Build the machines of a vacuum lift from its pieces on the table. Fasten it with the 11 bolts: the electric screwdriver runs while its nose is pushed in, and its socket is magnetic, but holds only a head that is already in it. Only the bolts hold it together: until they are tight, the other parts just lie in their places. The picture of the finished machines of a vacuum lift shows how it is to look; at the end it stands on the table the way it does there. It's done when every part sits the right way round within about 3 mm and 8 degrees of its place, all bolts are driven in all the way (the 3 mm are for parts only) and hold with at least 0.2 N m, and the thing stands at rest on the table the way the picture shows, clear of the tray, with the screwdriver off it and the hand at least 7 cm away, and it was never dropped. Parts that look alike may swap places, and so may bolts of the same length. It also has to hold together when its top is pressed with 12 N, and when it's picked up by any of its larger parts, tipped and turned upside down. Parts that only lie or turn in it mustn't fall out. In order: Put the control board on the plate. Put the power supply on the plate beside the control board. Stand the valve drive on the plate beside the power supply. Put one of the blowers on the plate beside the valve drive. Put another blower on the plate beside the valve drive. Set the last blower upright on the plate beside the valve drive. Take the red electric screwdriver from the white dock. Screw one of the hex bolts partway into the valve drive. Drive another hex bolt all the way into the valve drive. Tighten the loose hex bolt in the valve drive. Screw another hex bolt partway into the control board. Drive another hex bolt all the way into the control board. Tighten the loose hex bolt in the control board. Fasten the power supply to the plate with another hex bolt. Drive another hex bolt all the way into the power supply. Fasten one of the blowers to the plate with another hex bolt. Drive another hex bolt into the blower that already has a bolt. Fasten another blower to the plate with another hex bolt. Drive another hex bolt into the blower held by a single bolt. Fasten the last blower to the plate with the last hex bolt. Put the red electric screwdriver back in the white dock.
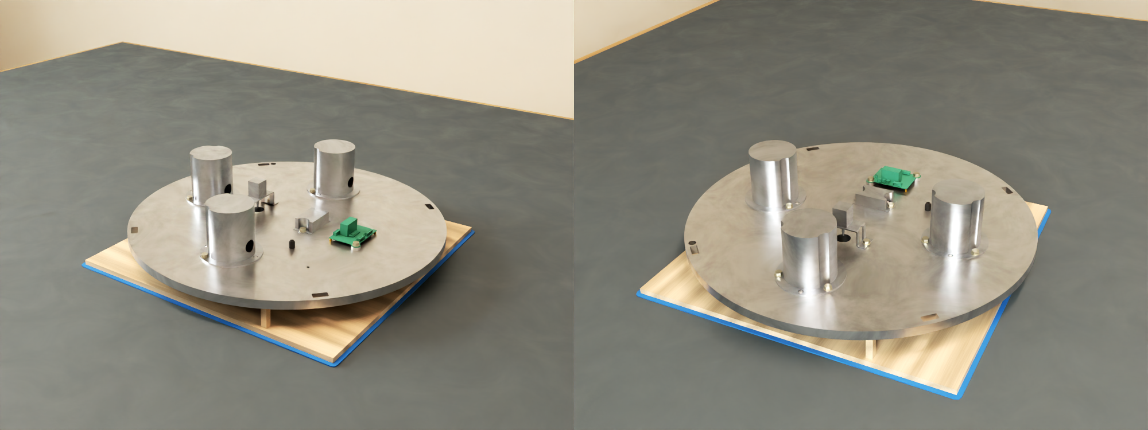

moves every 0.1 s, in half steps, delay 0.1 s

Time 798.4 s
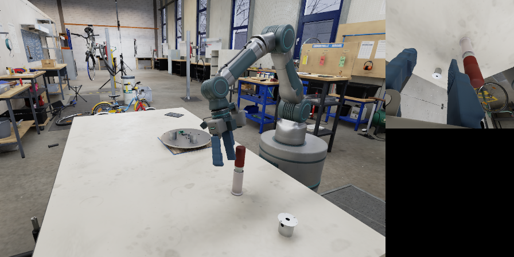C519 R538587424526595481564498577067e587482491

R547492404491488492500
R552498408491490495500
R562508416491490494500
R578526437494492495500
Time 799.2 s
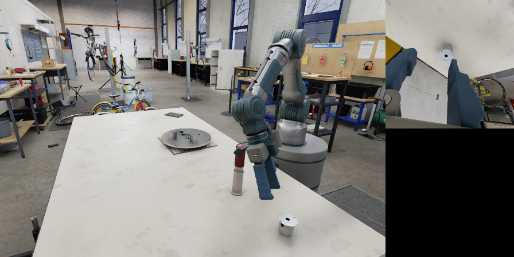C519 R567597395534591477555500584067e593488475

R535536503
R514520503
hold
hold
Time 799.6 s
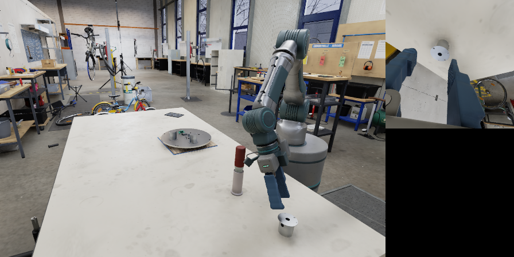C519 R574604396535591477555500584067e596488473

R501496502
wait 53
R502500503
R506510501
R512520500
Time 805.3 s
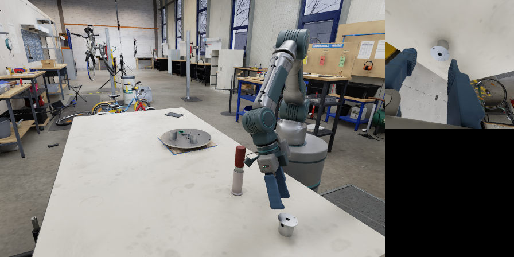C519 R574604396535591477555500584067e596488473

R518532495
R522538493
R517536494
R513528494
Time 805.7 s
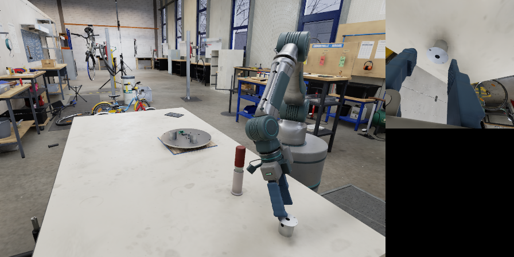C519 R578612394535591477554500584067e595491469

R510524493
R510524493
R508518495
R506512498
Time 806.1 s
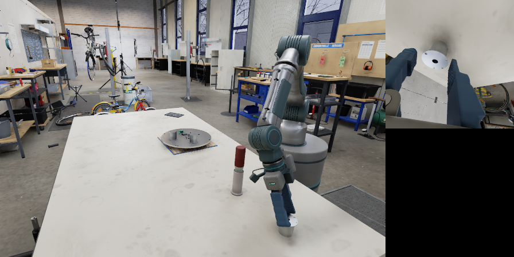C519 R580617393535591477554500584067e595494466

hold
hold
R501496502
hold
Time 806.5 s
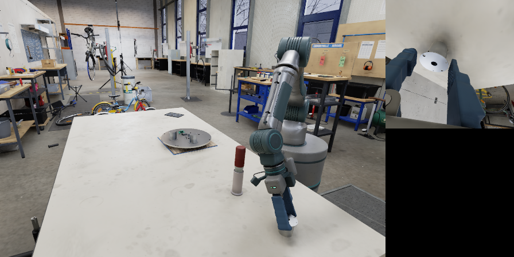C519 R580619392535591477555500584067e595495465

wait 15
R501498502
R502500499500502500500
R501500497
hold
hold
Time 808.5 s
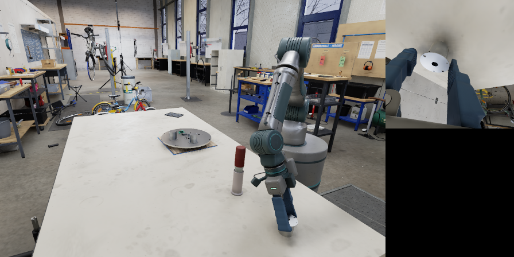C519 R580620391535591477555500583067e595495465

R499498503497500499480
hold
R501498502500500500500
hold
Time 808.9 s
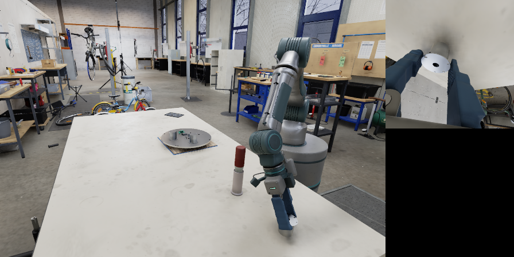C519 R580620391535591476555501583056e594495465

hold
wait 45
R503496501502500503500
R503494498508500512500
R508492497513500520500
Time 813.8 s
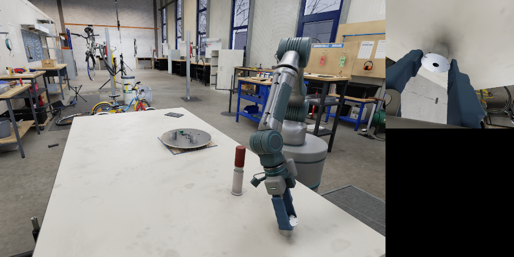C519 R580620391534591477555500583056e595495465

R511492495516500528500
R511492495518500531500
R512492492518498531500
R512490492518498531500
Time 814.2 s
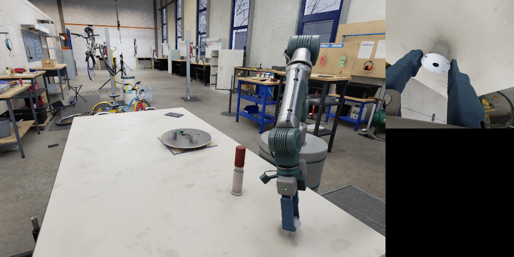C519 R582619390517598488556500583056e603493462

R510490493519500533500
R508492494519500533500
R508494494519500533500
R510496493519500533500
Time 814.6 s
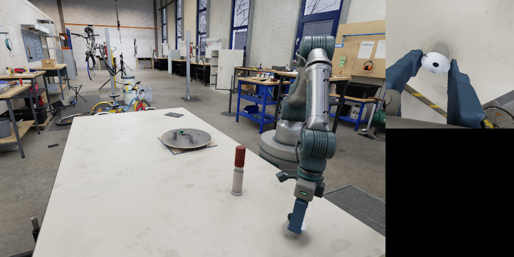C519 R584619388495600503556500583056e611495457

R510496493520498533500
R511498495520498533500
R509500496518498531500
R509502496520500530500
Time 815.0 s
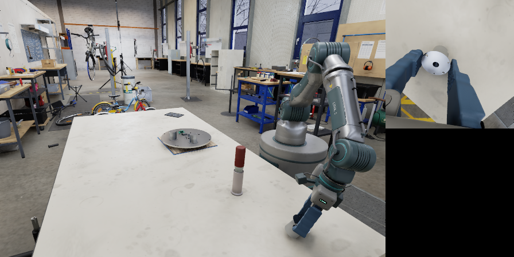C519 R586619387472594518555501583056e619500450

R507504496521500532500
R508506497521500532500
R508510497521498532500
R506510498521498531500
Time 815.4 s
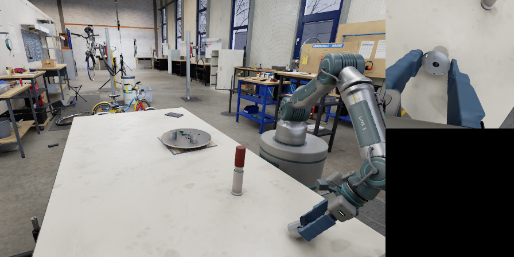C519 R588619386451582531555501583056e626510442

R504512499521500532500
R503512501519502528500
R501512502519502524500
R499510503513500515500
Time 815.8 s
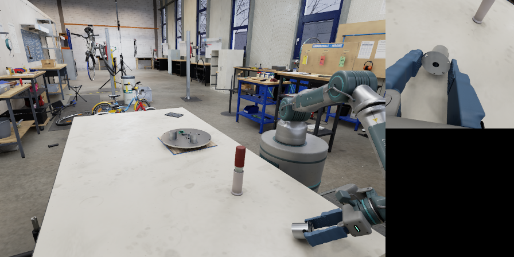C519 R590621384433562542554502584056e634526433

hold
R494502509503502501500
hold
hold
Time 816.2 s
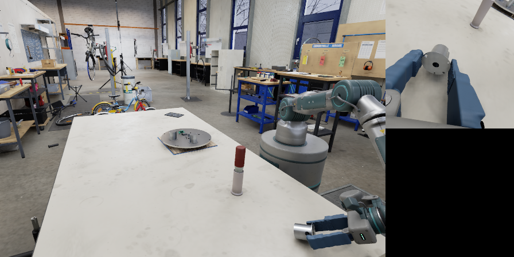C519 R590622384430557544554502584056e635528432

hold
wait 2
R497502507500502500515
R497502507500502500508
hold
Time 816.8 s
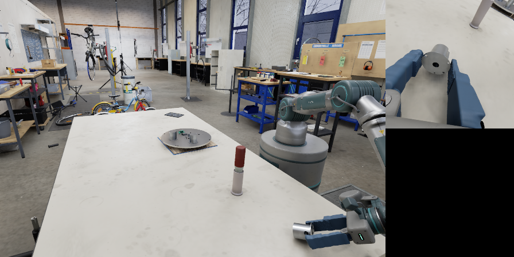C519 R590622384430556544554502584056e635528432

hold
hold
R503496501
R511492498
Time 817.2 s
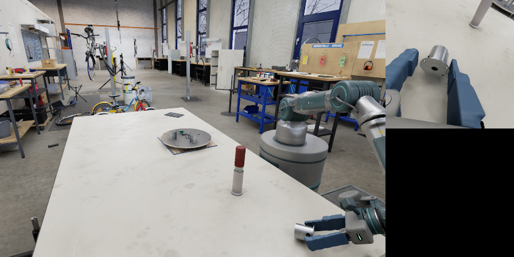C519 R590623384430556545555501584064e635529432

R523480491
R536468485
R537468484
R530476487
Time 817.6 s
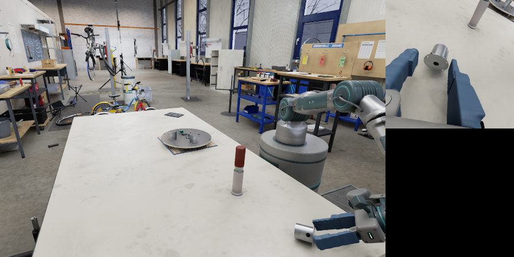C519 R595618382430556545555502584064e637529432

R515486494
hold
R501496502
hold
hold
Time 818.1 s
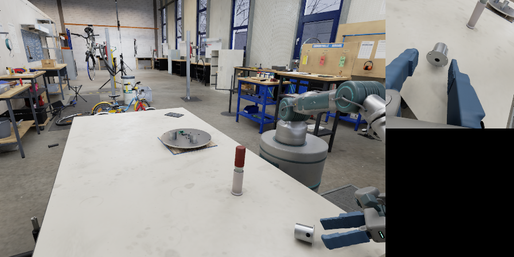C519 R598616380431556545555501584064e639529432

hold
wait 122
R499490503499498498489
R499478503498498494500
R493476504490500482500
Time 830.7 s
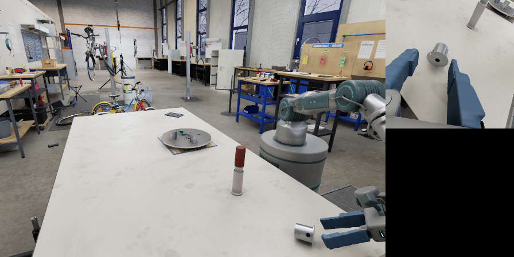C519 R598615380431557544554501584053e639528432

R485488510478500467500
R478498514469502456500
R478502514467502450500
R479504512467500450500
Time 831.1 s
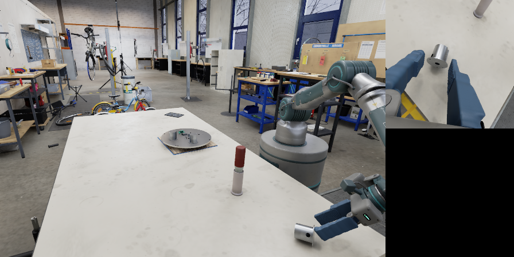C519 R594614382452582531555501584053e629509442

R482502512467500450500
R483500514467500450500
R483498514466500448500
R482498512466502448500
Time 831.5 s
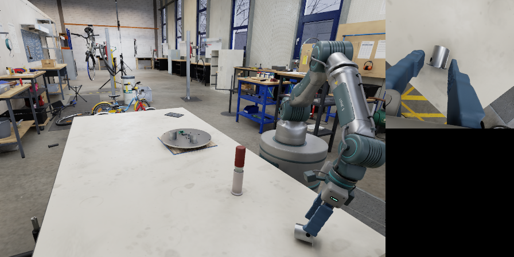C519 R590615384481597512555501584053e620498451

R482496512467502450500
R483496511467500450500
R483494511467500450500
R482494512467500450500
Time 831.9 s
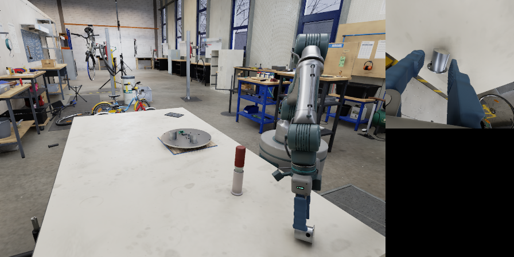C519 R586615386517598488555501583053e607492461

R483494514466500448500
R483494514466500448500
R481492515467500450500
R487496509472500458500
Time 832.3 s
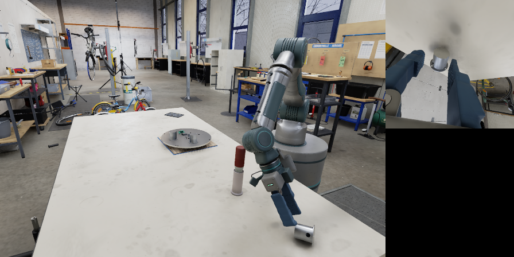C519 R581614389549580466556500583053e592495466

R500504500481500472500
R511508495490500485500
hold
hold
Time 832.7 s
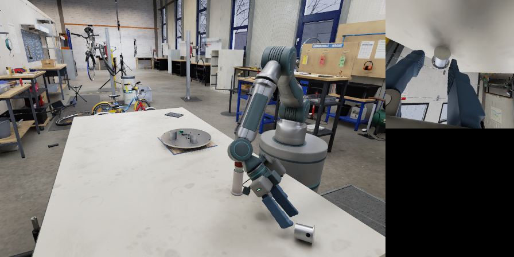C519 R581616389562566458556500583053e582503466

hold
hold
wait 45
R504498502
R512506497
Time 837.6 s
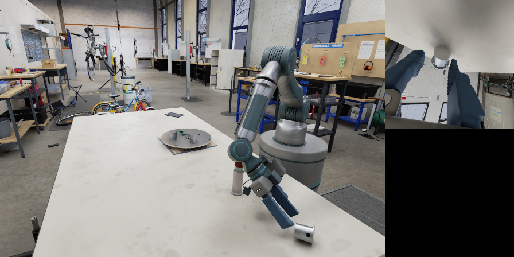C519 R581616389562566458556500583053e582503466

R522512490
R527516487
R527518487
R524520489
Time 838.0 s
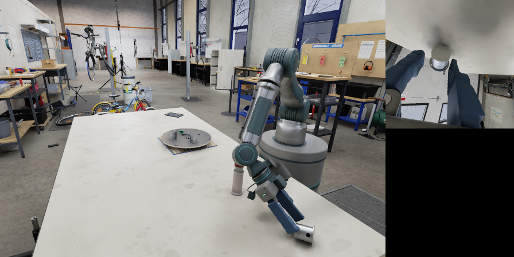C519 R586619386562566458556500583053e583504464

R521518491
R517512493
R513508494
R506504498
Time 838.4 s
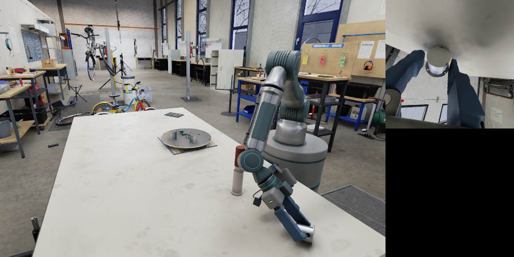C519 R590623384562566458556500583053e585506461

hold
hold
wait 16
R503498501
R503498498
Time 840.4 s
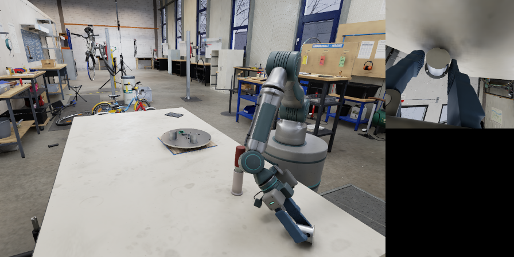C519 R590623384562566458556500583053e585507460

R503500498
R501500497
hold
R501498502
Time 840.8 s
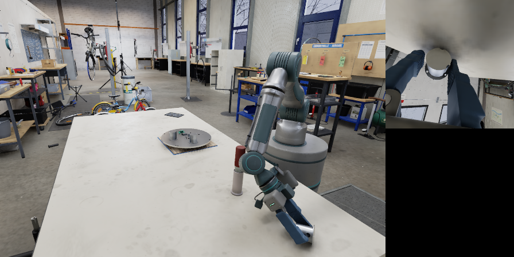C519 R590624383562566458556500583053e585508459

R501498502500500500479
hold
hold
hold
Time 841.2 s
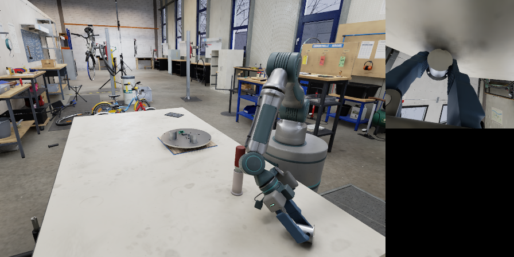C519 R590624382562566458556500583043e585508459

hold
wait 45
R502486503
R503472505
R524456510
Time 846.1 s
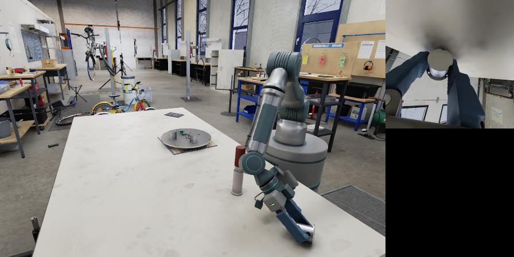C519 R590623383563566458556500583043e585507459

R553448524
R578448536
R588452544500500500500
R573460561508506497500
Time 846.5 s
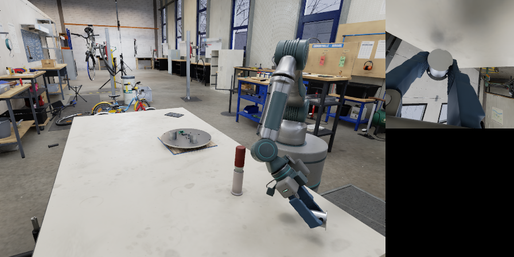C519 R602614388562566457556500583043e592497464

R546464585517514493500
R510472600523520490500
R479484606528524489500
R462494607531526488500
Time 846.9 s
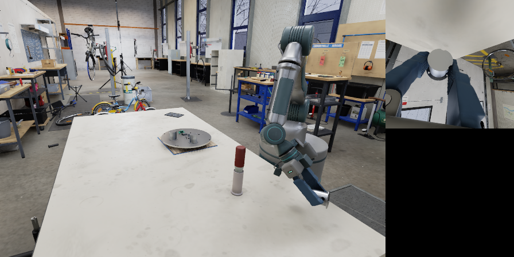C519 R610608406560569459566487574043e600485475

R456496605533526487500
R459498604532526490500
R463502602532526489500
R464502602532526489500
